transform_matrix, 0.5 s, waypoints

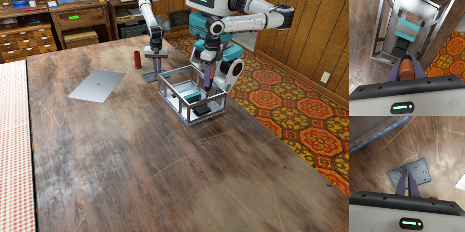R 464 -1 786, -4 -5 -100, 74 -68 0, 10. L 457 402 923, 0 0 -100, -94 -35 0, 34. Base. Camera 1174 1041 1522, -48 -59 -65, -78 63 0
right matrix: 0.676 0.736 -0.045 0.464 0.734 -0.677 -0.051 -0.001 -0.068 0.001 -0.998 0.786; gripper: 0.010
left matrix: 0.351 -0.936 -0.002 0.457 -0.936 -0.351 0.004 0.402 -0.004 0.000 -1.000 0.923; gripper: 0.034
base: 0.000 0.000 0.000

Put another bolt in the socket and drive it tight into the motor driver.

right matrix: 0.676 0.736 -0.044 0.463 0.734 -0.677 -0.050 -0.003 -0.067 0.001 -0.998 0.776
left matrix: 0.350 -0.937 0.005 0.455 -0.937 -0.350 -0.002 0.403 0.003 -0.004 -1.000 0.924; gripper: 0.024
